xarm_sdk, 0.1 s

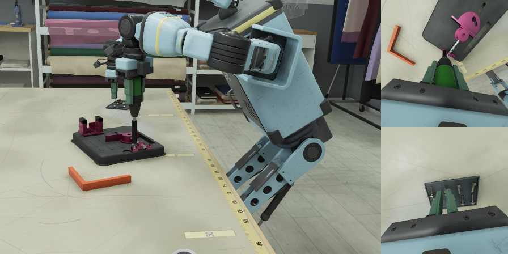R 535 -373 47, 0 -1 -100, -26 -96 1, 11. L 487 310 188, 0 0 -100, -73 -68 0, 36. Base. Camera 567 1636 488, -18 -94 -28, -98 18 4
right.set_servo_cartesian([535.0, -373.5, 47.0, 179.7, -0.2, -15.4])
right.set_gripper_position(82)
left.set_servo_cartesian([486.9, 310.2, 187.9, 180.0, 0.0, -47.2])
left.set_gripper_position(279)
base.move(0.0, 0.0, 0.0)

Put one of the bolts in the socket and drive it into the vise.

right.set_servo_cartesian([535.0, -373.5, 47.0, 179.6, -0.2, -15.3])
left.set_servo_cartesian([487.0, 311.2, 187.9, 180.0, 0.0, -47.2])
left.set_gripper_position(0)
base.move(0.0, 0.2, 0.0)
